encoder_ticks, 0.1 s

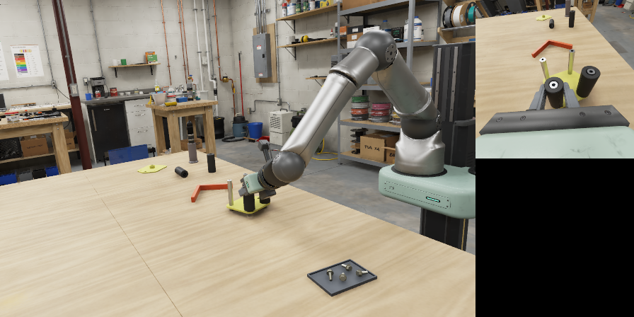R joints -13 49 -14 93 -59 61 -46, 602 -160 79, 0 -86 -50, -100 0 -1, 32. Torso joints 430. Base. Camera 1106 687 426, -48 -85 -24, -86 50 -7
1895,2601,1885,3110,1378,2746,1527,32,430,0,0,2048

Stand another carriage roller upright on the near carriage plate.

1897,2608,1887,3103,1381,2752,1514,23,429,0,0,2048
